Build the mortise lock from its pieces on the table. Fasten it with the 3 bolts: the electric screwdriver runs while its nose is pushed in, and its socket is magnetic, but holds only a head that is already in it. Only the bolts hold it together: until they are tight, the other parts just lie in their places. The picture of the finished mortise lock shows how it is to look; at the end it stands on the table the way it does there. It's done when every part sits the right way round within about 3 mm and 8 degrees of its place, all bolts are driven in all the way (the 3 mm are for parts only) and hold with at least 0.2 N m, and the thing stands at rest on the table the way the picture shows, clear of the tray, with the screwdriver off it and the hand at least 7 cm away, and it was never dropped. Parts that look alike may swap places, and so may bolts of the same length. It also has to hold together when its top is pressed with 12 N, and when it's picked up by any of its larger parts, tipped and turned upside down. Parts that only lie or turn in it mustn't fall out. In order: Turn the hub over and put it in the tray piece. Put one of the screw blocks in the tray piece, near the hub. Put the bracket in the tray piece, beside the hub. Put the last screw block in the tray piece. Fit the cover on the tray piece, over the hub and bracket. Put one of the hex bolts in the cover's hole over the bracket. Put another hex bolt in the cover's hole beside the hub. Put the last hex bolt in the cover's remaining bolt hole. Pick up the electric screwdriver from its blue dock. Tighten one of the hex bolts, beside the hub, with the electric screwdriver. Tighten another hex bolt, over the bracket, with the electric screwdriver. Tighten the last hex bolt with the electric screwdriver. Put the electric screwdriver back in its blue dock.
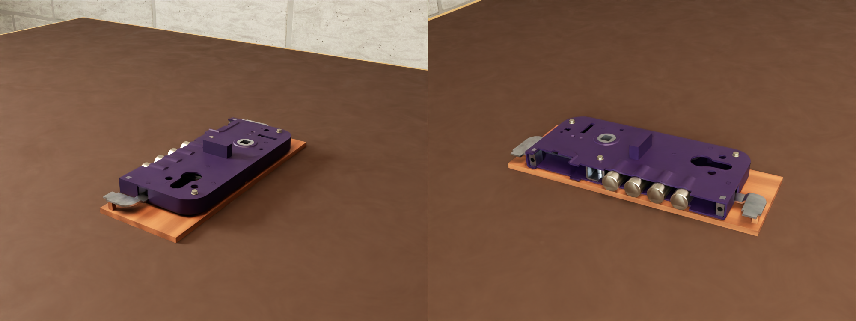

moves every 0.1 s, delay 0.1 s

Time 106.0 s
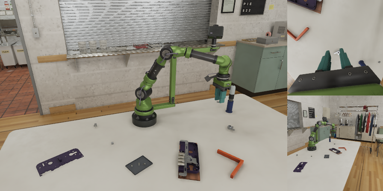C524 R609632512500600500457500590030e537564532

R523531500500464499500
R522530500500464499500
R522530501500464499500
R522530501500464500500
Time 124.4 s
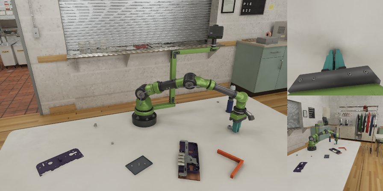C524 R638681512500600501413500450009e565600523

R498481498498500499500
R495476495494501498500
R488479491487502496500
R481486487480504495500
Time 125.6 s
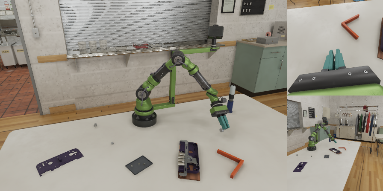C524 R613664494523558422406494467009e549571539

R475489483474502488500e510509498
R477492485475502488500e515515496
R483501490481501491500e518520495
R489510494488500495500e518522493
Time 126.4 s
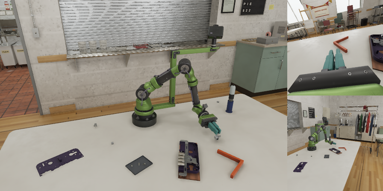C524 R601666487529517406404500471009e559583535

hold
hold
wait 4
R500502500
R500505500500501500500
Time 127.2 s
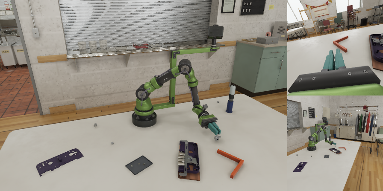C524 R602666487529517406404500471009e559583535

R500506500
R500505500499501500500
R500503500
R500502500
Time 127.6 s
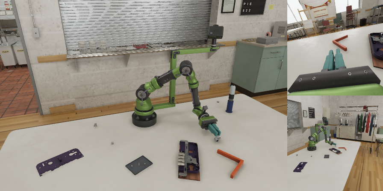C524 R602668487527516405404500472009e561585535

hold
hold
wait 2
Re503499514
hold
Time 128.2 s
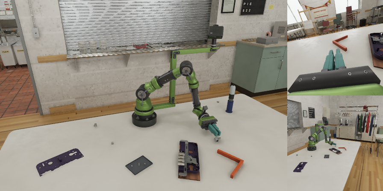C524 R602668487527516405404500472009e561585538

R500502501
R500502502
R499502504502500501500
R499502506504499502500
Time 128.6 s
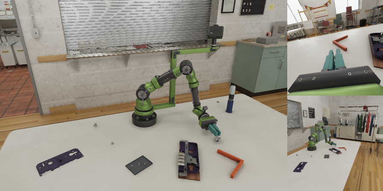C524 R602668487527516405404500472009e561585539

R498502508505499502500
R498502508505500502500
R498502508505500501500
R498502509506500501500
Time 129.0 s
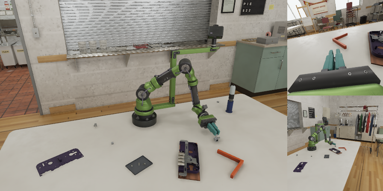C524 R601669490527523406404499472009e559582539

R497502508506500501500
R497503508506500502500
R498504507507500502500
R498504507508500502500
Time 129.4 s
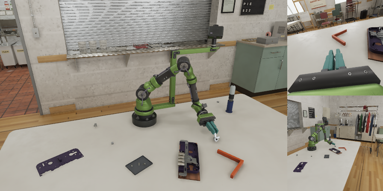C524 R600669493527530408404500472010e557580538

R498504507508500502500
R498505506508500503500
R499505506508500503500
R499505505509500502500
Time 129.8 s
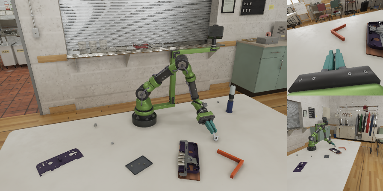C524 R599671496525541412404500472010e554577536

R498506506509500502500
R498507506509500503500
R498507504509500503500
R499507503509500502500
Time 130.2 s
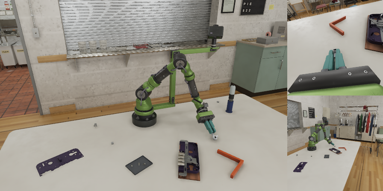C524 R598674499523554419404499472010e550574533

R499508503510500503500
R499508503510500503500
R499508502510500503500
R500508502509500502500
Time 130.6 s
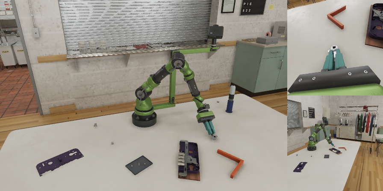C524 R598677500521566428404500472010e547573529

R500506502506500501500
R500504501502500500520
R500503501
hold
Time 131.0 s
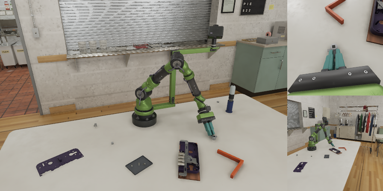C524 R598679501520571432404500472009e546573527

hold
hold
hold
hold
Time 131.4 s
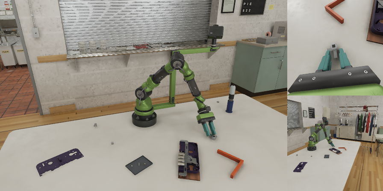C524 R598679501520571432404500472030e546573527

hold
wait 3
Re506492535
hold
hold
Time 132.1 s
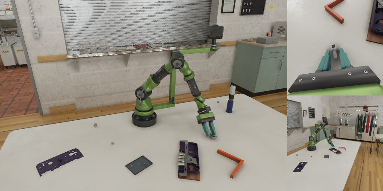C524 R598679501520571432404500471030e548571536

hold
hold
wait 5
R500498501
R500496502
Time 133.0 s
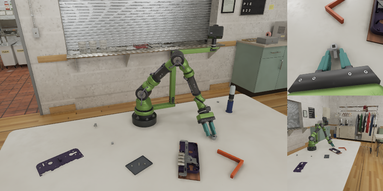C524 R598679501520571432404500472030e548571536

R500492503501500501500
R499488503502500501500
R499487502506500502494
R498492501512500504500
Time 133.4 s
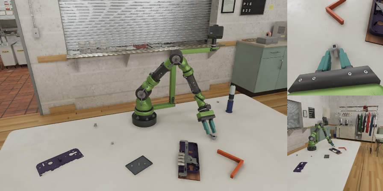C524 R597675502519573434404500472030e543567536

R499497500518500505500
R500500500524500507504
R500501500527500507500
R500501501528500507500
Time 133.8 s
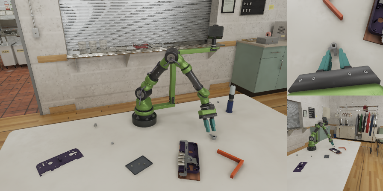C524 R597674502511590458404499472024e536566526

R500501501526499507500
R500502501524499506500
R500503501518499505500
R500503501510499503500
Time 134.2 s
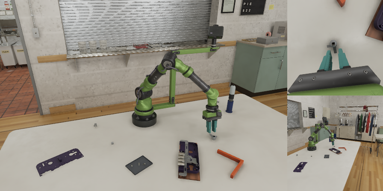C524 R597674502503600491404500472024e533570515

R500503501504500501500
R500502500
hold
hold
